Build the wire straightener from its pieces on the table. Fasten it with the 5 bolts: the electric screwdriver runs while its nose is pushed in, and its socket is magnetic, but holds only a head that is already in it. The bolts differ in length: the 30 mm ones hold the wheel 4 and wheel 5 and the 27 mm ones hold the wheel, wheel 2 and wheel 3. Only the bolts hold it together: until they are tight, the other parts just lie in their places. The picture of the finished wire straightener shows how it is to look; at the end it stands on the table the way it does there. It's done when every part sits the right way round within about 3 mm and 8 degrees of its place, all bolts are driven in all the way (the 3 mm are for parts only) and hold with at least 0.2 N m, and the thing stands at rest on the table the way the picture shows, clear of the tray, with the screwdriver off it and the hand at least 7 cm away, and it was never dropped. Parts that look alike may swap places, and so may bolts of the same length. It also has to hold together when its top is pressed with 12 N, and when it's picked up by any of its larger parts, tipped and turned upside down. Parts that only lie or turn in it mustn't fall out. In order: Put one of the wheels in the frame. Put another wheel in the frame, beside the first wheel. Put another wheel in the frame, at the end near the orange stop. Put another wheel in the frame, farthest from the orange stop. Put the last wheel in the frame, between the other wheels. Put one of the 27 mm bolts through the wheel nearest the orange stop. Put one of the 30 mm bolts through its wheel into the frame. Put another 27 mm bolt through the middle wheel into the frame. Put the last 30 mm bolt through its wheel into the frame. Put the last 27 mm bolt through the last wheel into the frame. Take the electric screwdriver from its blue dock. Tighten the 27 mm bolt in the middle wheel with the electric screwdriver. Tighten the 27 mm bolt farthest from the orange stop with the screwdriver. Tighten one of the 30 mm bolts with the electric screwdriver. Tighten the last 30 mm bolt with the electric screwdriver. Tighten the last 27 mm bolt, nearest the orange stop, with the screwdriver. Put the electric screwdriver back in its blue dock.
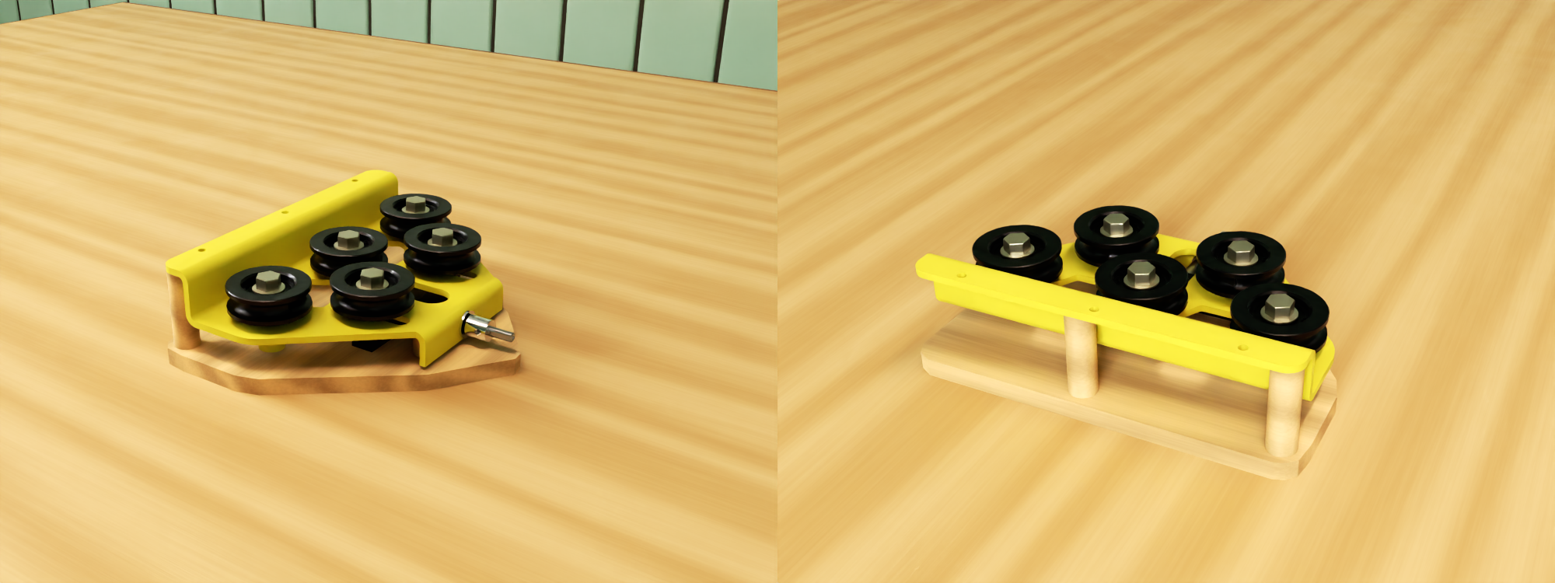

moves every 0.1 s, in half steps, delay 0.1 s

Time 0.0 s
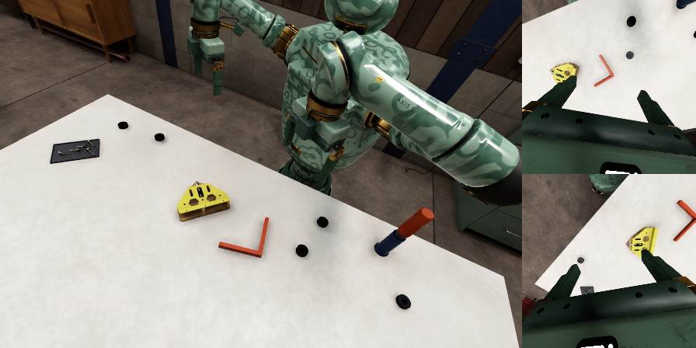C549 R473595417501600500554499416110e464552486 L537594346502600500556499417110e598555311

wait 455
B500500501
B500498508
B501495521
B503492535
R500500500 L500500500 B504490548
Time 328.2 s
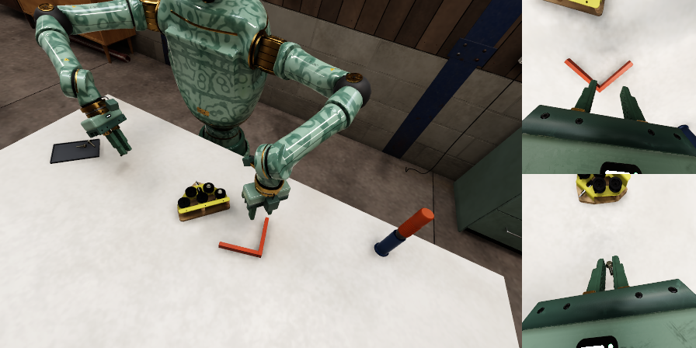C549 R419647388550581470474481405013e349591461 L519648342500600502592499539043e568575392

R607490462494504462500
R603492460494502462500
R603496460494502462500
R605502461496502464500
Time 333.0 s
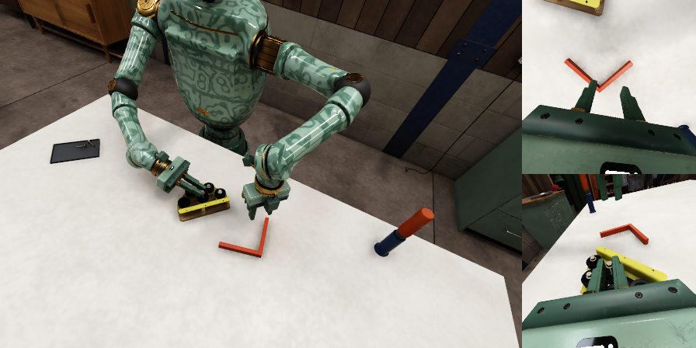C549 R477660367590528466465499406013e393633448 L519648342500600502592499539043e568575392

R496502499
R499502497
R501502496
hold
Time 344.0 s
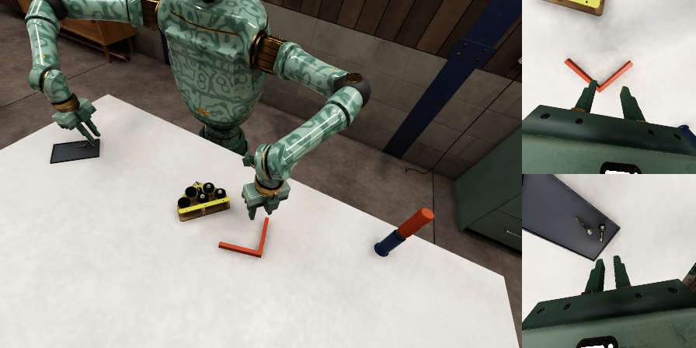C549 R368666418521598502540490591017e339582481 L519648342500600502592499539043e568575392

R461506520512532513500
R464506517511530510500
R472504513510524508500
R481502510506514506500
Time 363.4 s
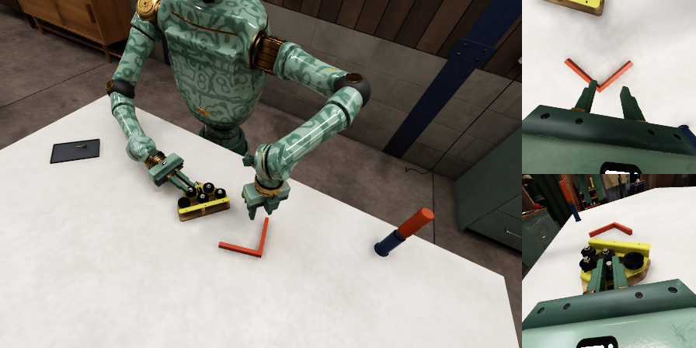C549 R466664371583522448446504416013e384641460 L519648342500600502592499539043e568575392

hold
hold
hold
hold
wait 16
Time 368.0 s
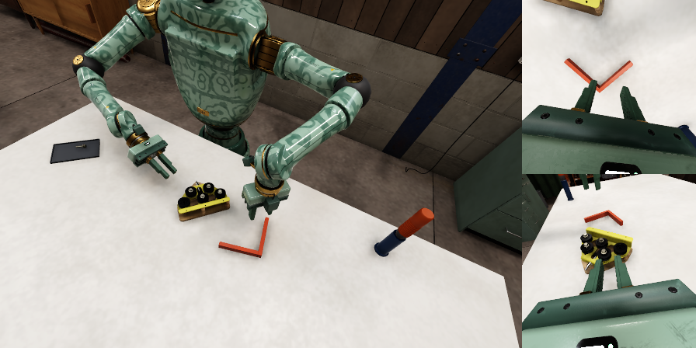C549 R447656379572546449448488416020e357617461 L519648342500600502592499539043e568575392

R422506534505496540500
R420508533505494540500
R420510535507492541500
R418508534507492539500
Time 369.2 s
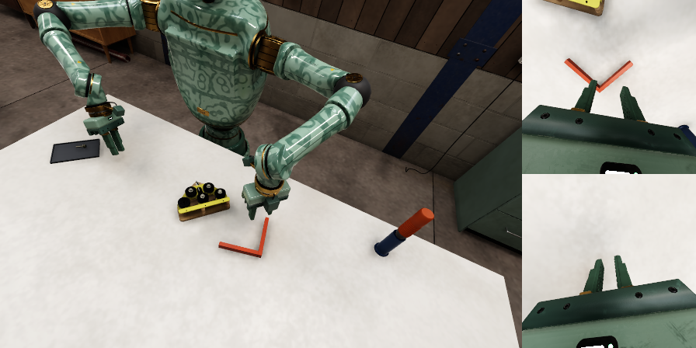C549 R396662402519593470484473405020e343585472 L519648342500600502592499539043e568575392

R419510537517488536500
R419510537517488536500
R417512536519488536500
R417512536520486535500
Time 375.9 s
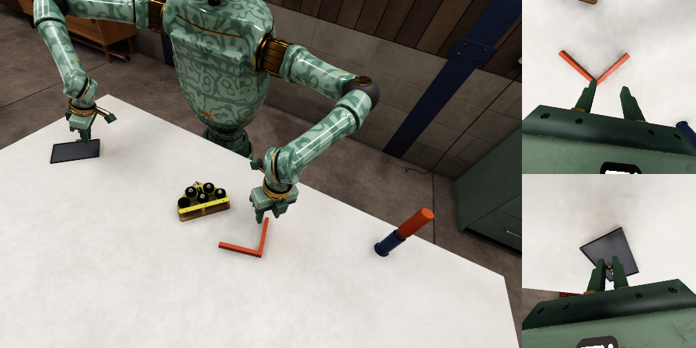C549 R369666413473596496512499401013e352575468 L529648337500600502592499539043e578575387

B500550499
B500549499
B500543500
B500534500
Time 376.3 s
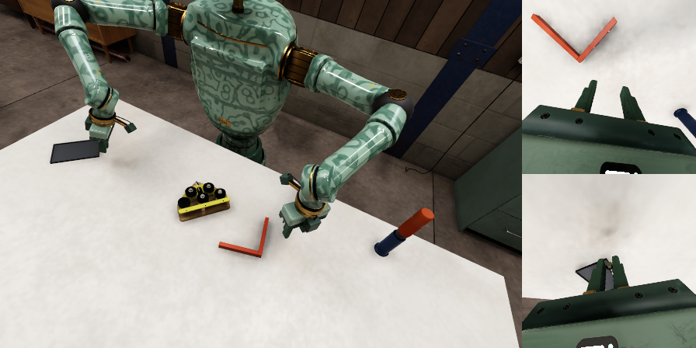C549 R388666404472596496512499401013e370575459 L547648328500600502592500539043e596575378

B500521500
B500509500
hold
hold
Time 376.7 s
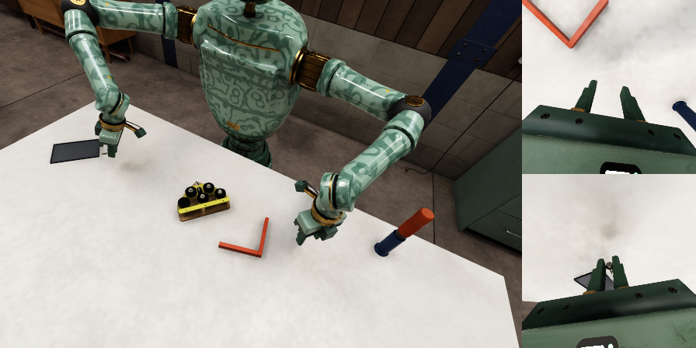C549 R392666402473596496512499401013e375575456 L551648326500600502592499539043e601575376

hold
hold
hold
hold
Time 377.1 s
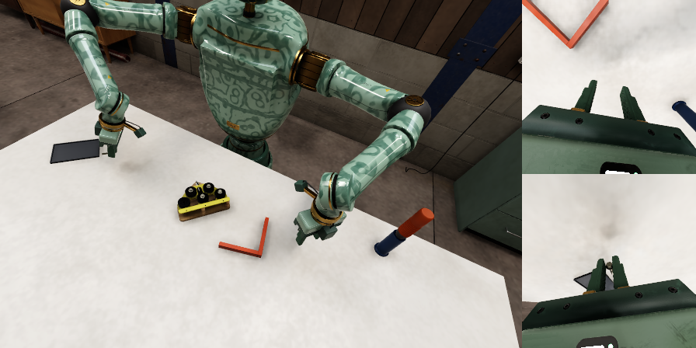C549 R392666402473596496512499401013e375575456 L552648326500600502592499539043e601575376

hold
hold
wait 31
R513492494498502493500 L509484503500496500500
R531480484497502484500 L523464506499492497500e520504516
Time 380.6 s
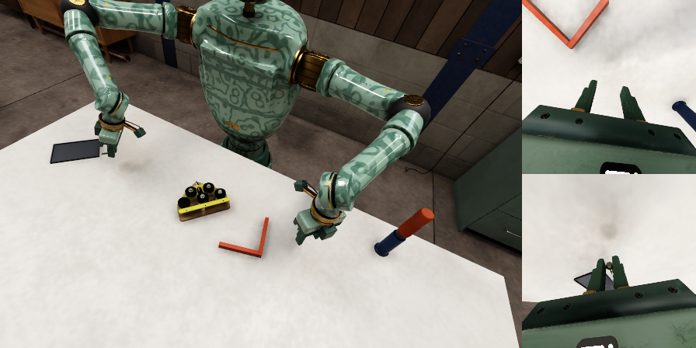C549 R393666402473596496511499401013e375575457 L552648326500600502592499539043e601575376

R549470475497504473500 L540444508499486496500
R563464467495506466500 L551430512499482496521
R567460460494506462500 L555420513498478495500
R567460462497506461500 L558422516496474492500
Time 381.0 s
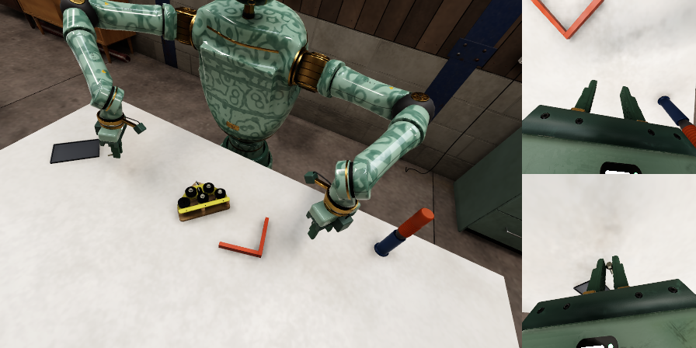C549 R404659396493600494507494400013e375576456 L561635328502600501587498549064e608575383

R567464460498508459500 L562426516496472492500
R570470459498508459500 L567426513498472493500
R572474460497506461500 L575432516498470493500
R570478464497506461500 L581440518497468490500
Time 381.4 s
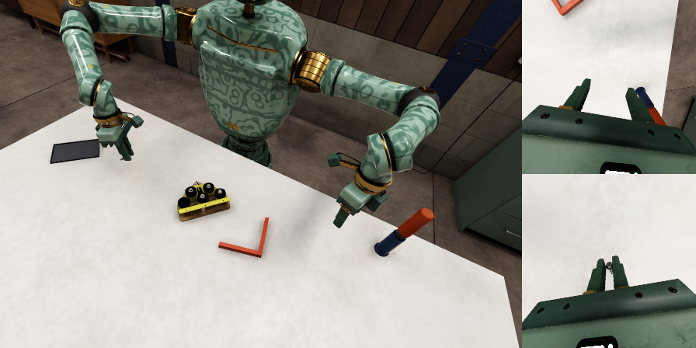C549 R418652387521597492500492400013e376580453 L574619330506600499575496566064e615576390

R570480464498508459500 L582456521495466490500
R568484463500506460500 L581470523494466492500
R558488468499504466500 L567486520496472492500
R545492476499504474500 L553496513496478492500
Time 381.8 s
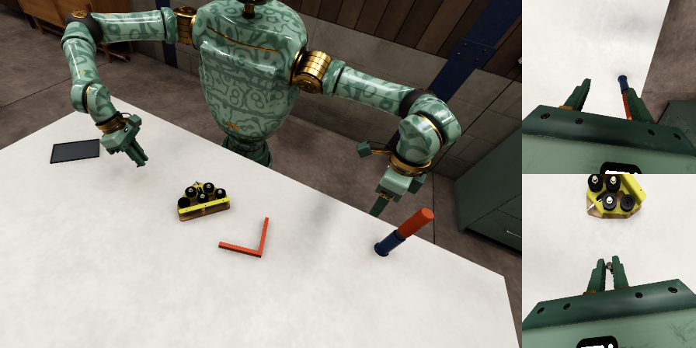C549 R433648379547588490493492401013e379588449 L591611335511599497557496582064e619582396

R532496482499504480500 L542500508496482494500e510514514
R529498485500504483500 L537502509498484495500
R536496481501504479500 L545508510498482495500
R550500473502504471500 L561524513496476494500
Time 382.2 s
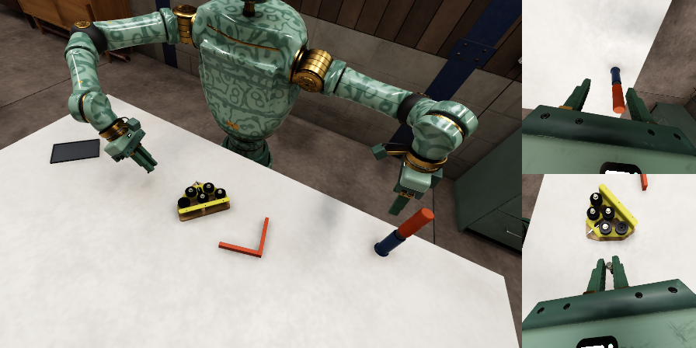C549 R440647375559580488489493401013e381592446 L600611336515599496546496589064e621585399

R560500464503504463500 L569530514492472493500
R565502462501504460500 L563526514492474493500e519508541
R565506462501504460500e539558469 L541516510495484496500
R560510464503504461500 L517508506e506496513
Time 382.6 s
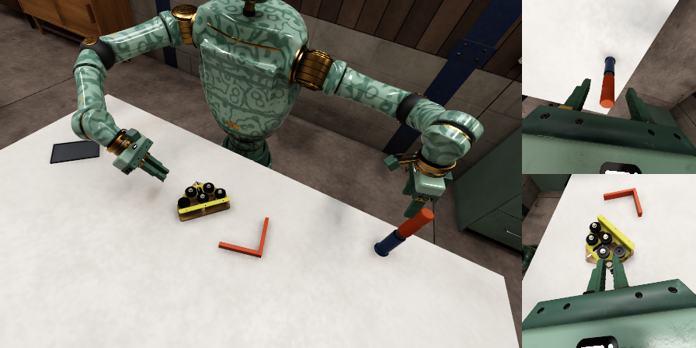C549 R451647368576564488486498401013e387600441 L611617338519598495531499595064e625587405

R550520467504504465500e543560475
R536520477501502475500 Le501492503
R522536491501502485500e525542490
R510534495
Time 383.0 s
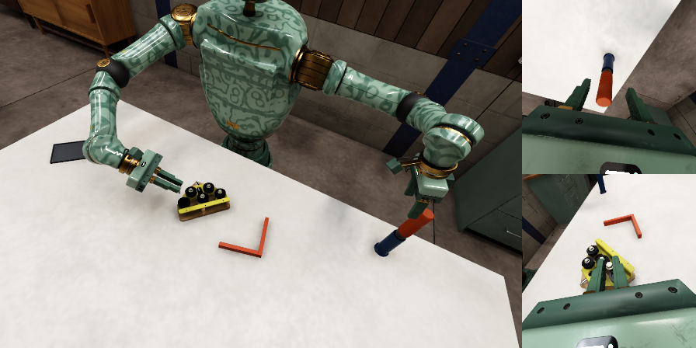C549 R462651361589543488485504401013e398612435 L613618339520598495528499596064e625587406

R504538499
R502518501
hold
hold
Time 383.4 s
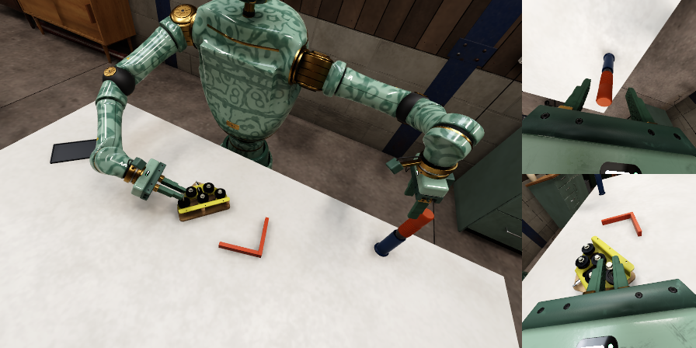C549 R463657361590542487484504401013e399615435 L613618339520598495528499596064e625588406

hold
hold
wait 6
R500500500
R502504501
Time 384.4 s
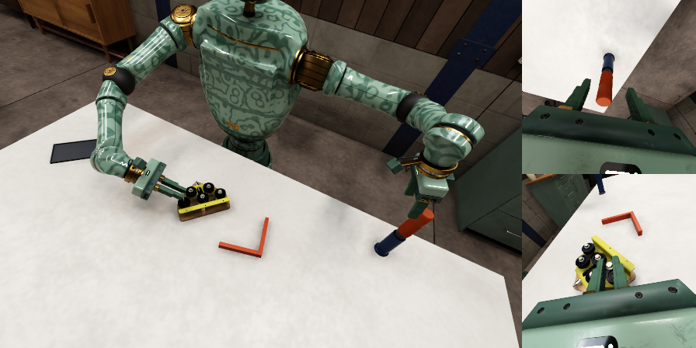C549 R463657361590542487484504401013e399615435 L613618339520598495528499596064e625588406

R502508501
R502510501
R501510498
R500512500
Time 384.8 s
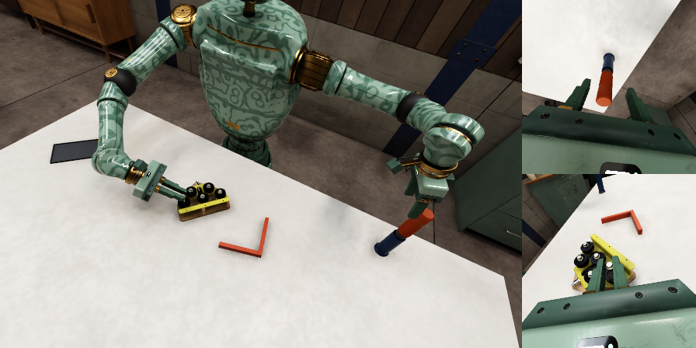C549 R463659360590542487484504401013e400616435 L613618339520598495528499596064e625588406

R500512500
R502510501
R502508501
R499510502
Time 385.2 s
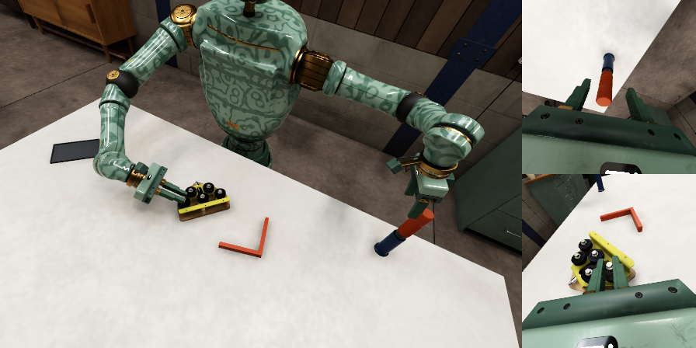C549 R464661360590542487484504401013e401618434 L613618339520598495528499596064e625588406

R499510502
R499510502
R499508502
R499506502
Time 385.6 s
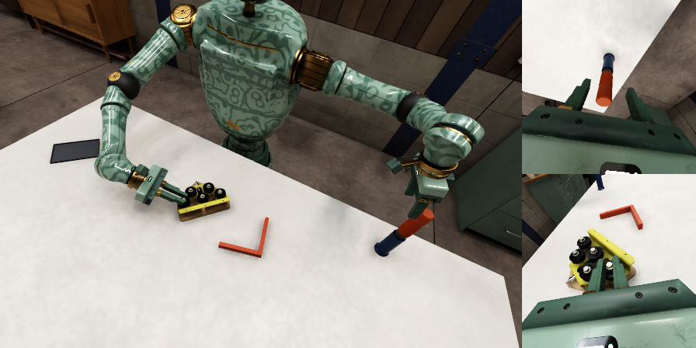C549 R463664360590542487484504401013e402619434 L613618339520598495528499596064e625588406

hold
hold
hold
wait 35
Le501492503
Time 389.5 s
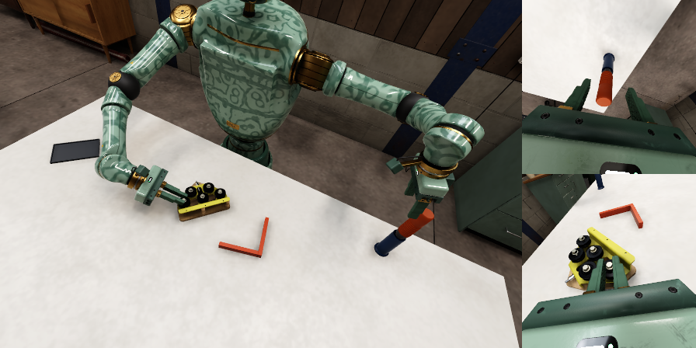C549 R463664360590542487484504401013e402619434 L613618339520598495528499596064e625588406

Re501500498 L514510496
L531524492e504496508
Re494504500 L548538485
L557546482e505496510
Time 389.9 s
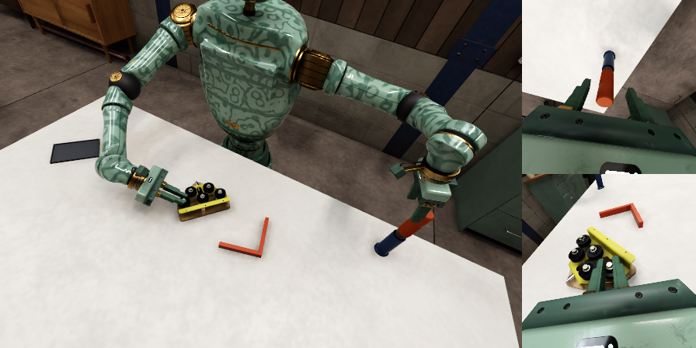C549 R463664360590542487484504401013e403618434 L619622337520598495528499596064e626588407

Re496506501 L550550486
L534542489e502496505
Re494506500 L519540494
L505532498e502498505
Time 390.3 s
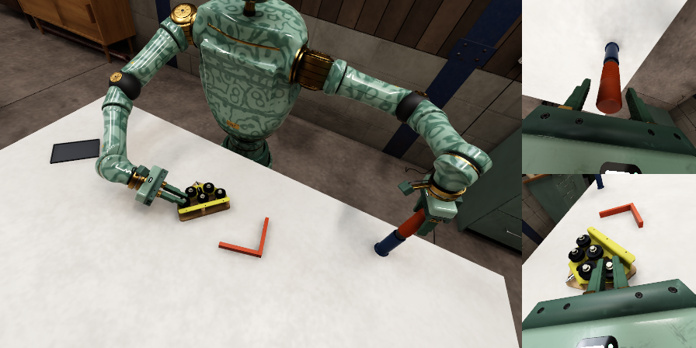C549 R463664360590542487484504401013e403619434 L627631334520598496528499596064e626588408

Re496504499 L502522501
L500506500
hold
L499498502498500499460
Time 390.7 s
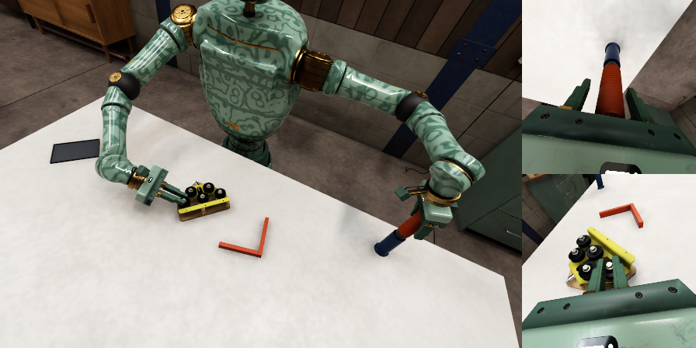C549 R463664360590542487484504401013e402619434 L627635334520598495528499596064e626589409

L501498503500500500460
L500498500500500500460
L499498497500500500490
L498498499498500499490
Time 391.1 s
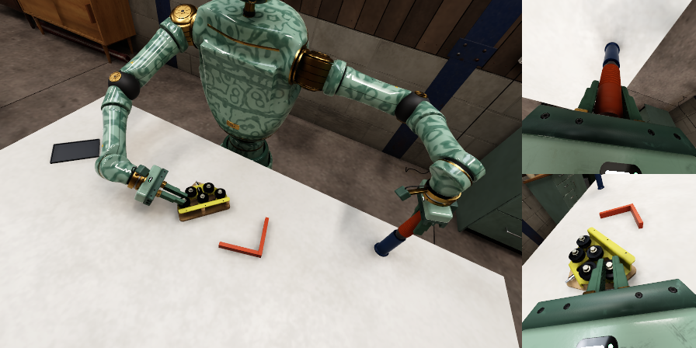C549 R463664361590542487484504401013e402619434 L627635335520598496528498596036e626589409

L498498499498500499490
hold
hold
hold
hold
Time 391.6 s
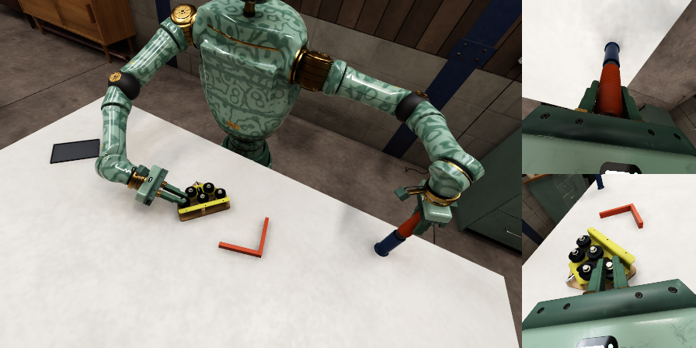C549 R463664361590542487484504401013e402619434 L627635335521598496528498596036e626589409

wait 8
L499486497
L498464499
L500438500
L501416503
L499408502
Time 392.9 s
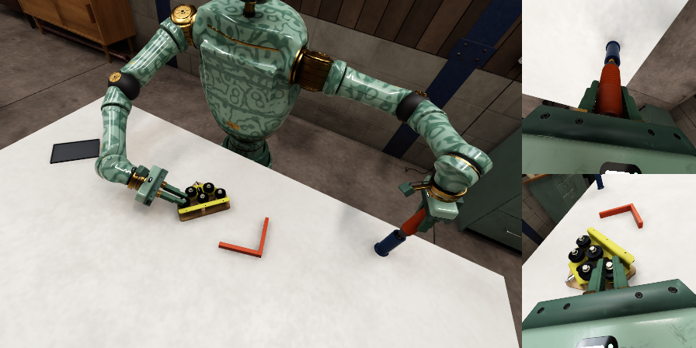C549 R463664360590542487484504401013e402619434 L627626334520598495528499596036e626587407

L497410503e493474483
Re500500500 L497420503
L499438502
L500466500
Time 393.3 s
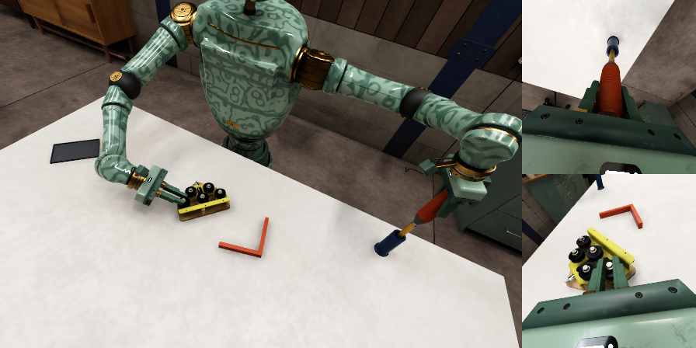C549 R464664361590542487484504401013e402619434 L627609335520598495528499596036e624582404

L498480499
hold
L499494502
hold
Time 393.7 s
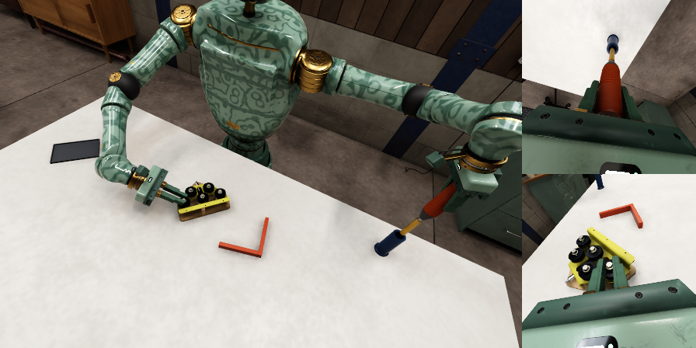C549 R463664360590542487484504401013e402619434 L627606335520598495528499596036e624580404

hold
hold
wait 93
R499498502500500500514
R499498502500500500508 L501486504
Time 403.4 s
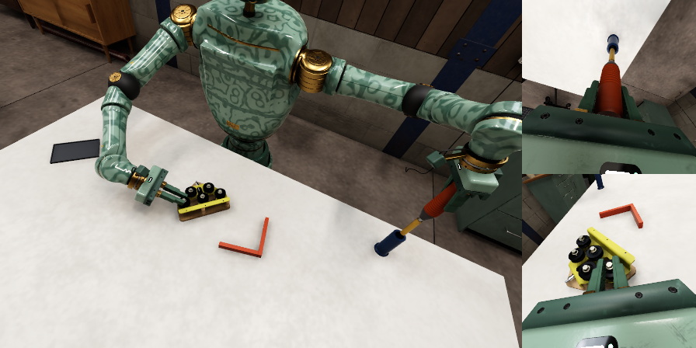C549 R463664360590542487484504401013e402619434 L627606334520598495528499596036e624580404

L501468504
L501458504
R497490503 L501452503
R490474503 L502446501
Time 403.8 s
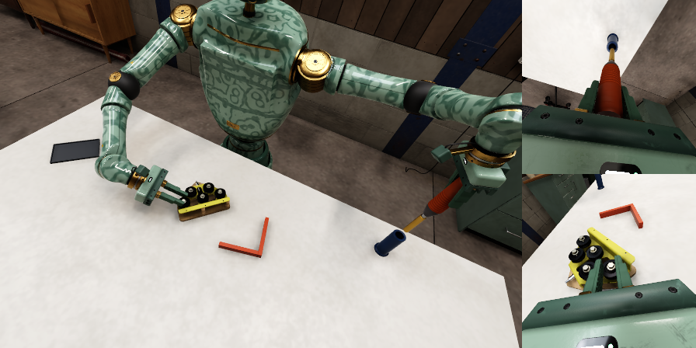C549 R463664361590542487484504401021e402618434 L627600335520598495528499596036e623575403

R487462502 L498454499
R487462502
R489472500
R496486501
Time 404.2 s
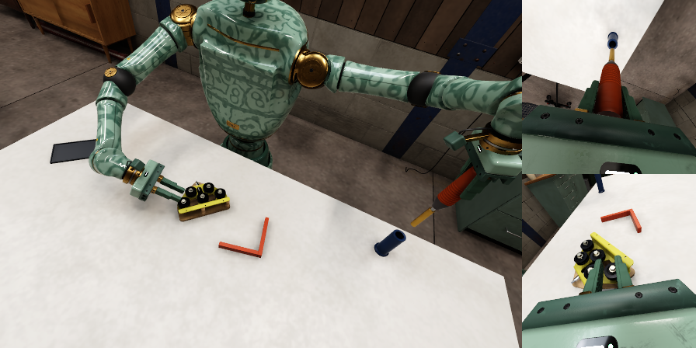C549 R461657361590542487484504401021e398615435 L627593334520598495528499596036e622571402

hold
hold
hold
hold
B500493500
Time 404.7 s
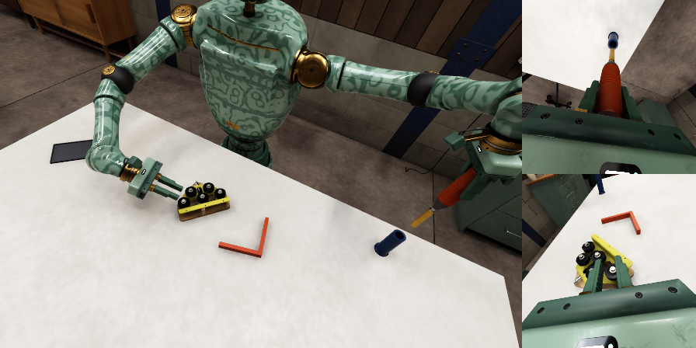C549 R461656361590542487484504401021e398615435 L627593334520598495528499596036e622571402

B500479500
B500467500
B500464500
B500471500
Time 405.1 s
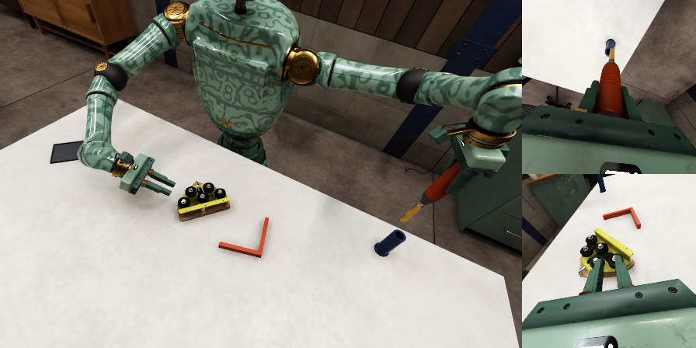C549 R449656366590542487484504401021e388615441 L616593340521598495528499596036e611571408

B500485500
hold
L506500500
hold
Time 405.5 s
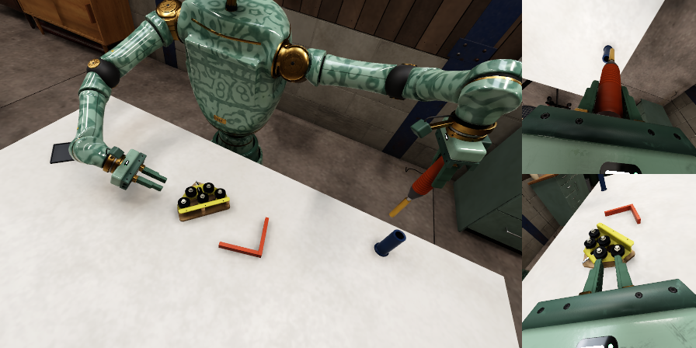C549 R447656367590542487484504401021e384615442 L614594341520598495528499596036e608571409

hold
hold
hold
hold
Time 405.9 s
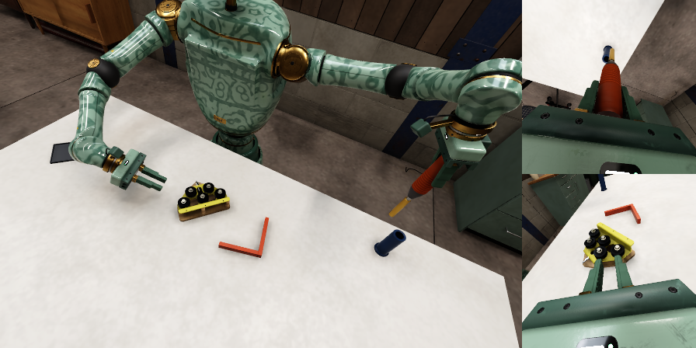C549 R447656367590542487484504401021e384615442 L613593341520598495528499596036e608571409

hold
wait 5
L499496502
hold
hold
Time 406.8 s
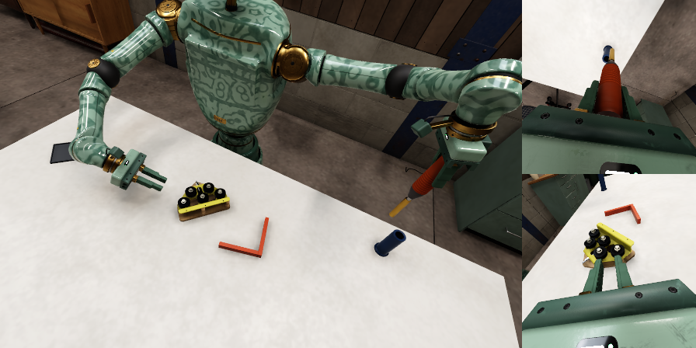C549 R447656367590542487484504401021e384615442 L613593341520598495528499596036e608571409

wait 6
R494494504 L494498504500496500500
R484480509 L481500506497488501500
R471464517 L465500509496480505500e501498504
R455446526 L449502512495470507500e501492504
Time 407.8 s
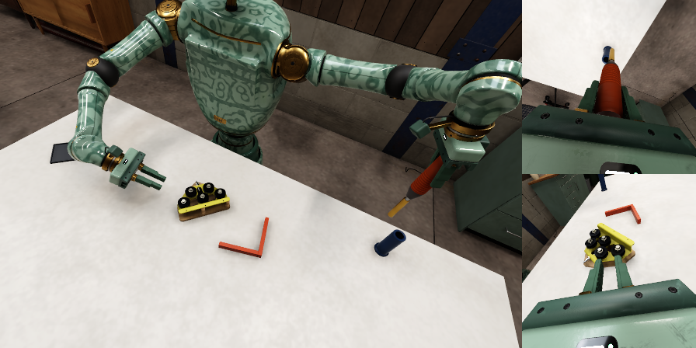C549 R445653368590542487484504401021e380613444 L611594341520598495522500597036e608571409

R444436531 L441504515495464507500
R442430532 L439502516495462507500e501496503
R444434533 L438504514495462509500e499496502
R444436531 L438504512495462509500e498496499
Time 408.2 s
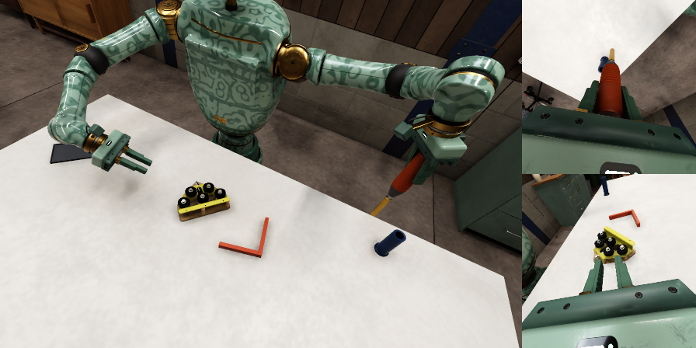C549 R433640375590542486483504401021e371605453 L599595344516599496496504600036e608570410

R451446529 L438504512495462509500e497498497
R463456525 L438502512495462507500
R477472517 L438504512495462507500e494496492
R490486509 L437506511497462508500e494492492
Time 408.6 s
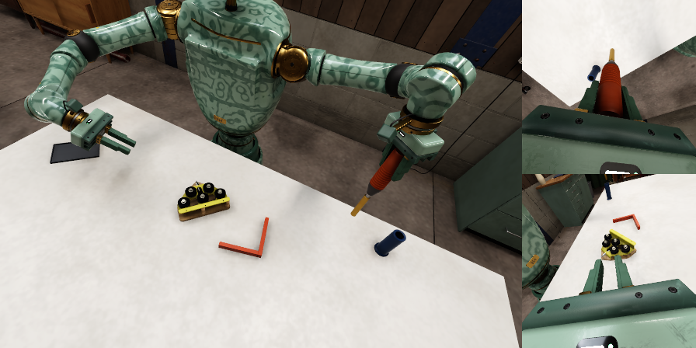C549 R424630380590542487484504401021e365601458 L585596346512599496468507595036e607570408

L438504512497462508500e493490491
L438502514497462508500e493488491
L438502514497462508500e490486492
L438502514497462508500e490486492
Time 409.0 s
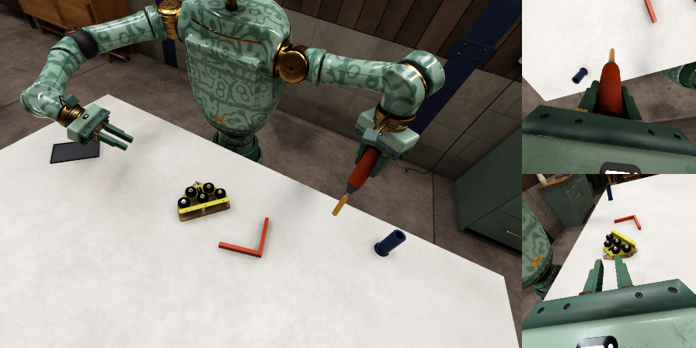C549 R423629381590542487484504401021e365600458 L572598348508600497443507582036e605567406

L438504512497462508500
L438502512497462508500
L438504514499462508500
L438504514500462506500
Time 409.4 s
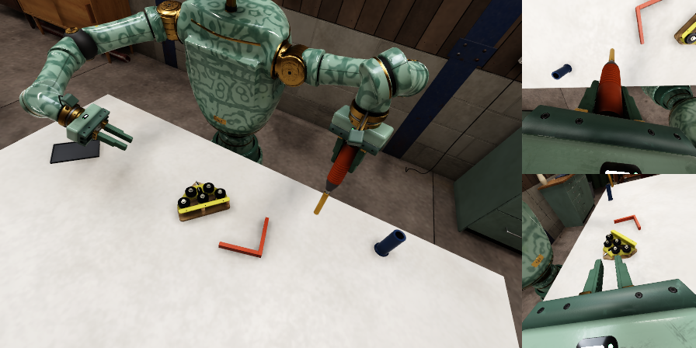C549 R423629381590542487484504401021e365601458 L559600351504600498422505562036e603565403

L440502513500462506500
L440502513500462506500
L441502511499460508500
L439502510500460506500
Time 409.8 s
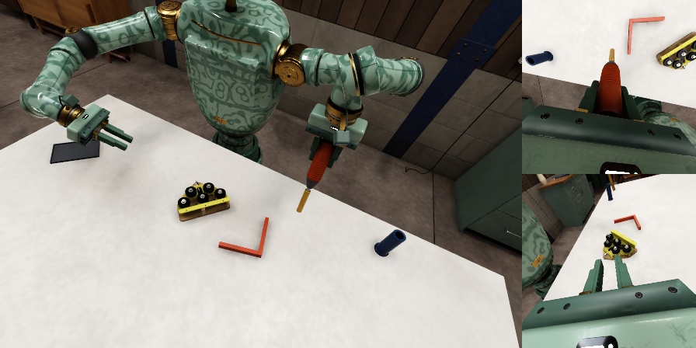C549 R423629381590542487484504401021e365601458 L547601353501600499408502538036e599562399

L438502512500462506500
L438502512502462507500
L438502512502462507500
L437502511502462505500
